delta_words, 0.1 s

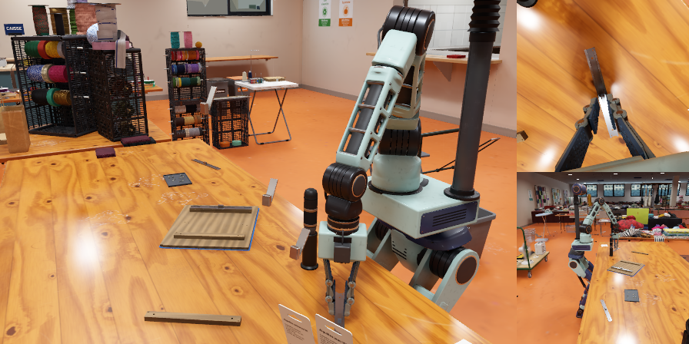R 165 578 838, 0 100 0, 98 0 -18, 18. Base. Camera 620, -1 31 95, 100 2 0

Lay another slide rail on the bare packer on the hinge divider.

R right 1 down 11 near 1 tipaway 0 open 1
